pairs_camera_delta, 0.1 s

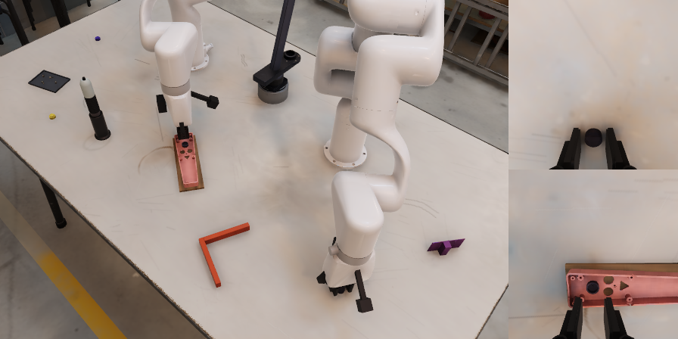R -204 -116 1316, -1 65 76, 20 74 -64, 24. L 200 262 1064, -1 65 76, -97 18 -17, 28. Camera 1001, 1 -65 -76

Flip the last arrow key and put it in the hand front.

L: position x=+0 y=+1 z=+1 grip=-16
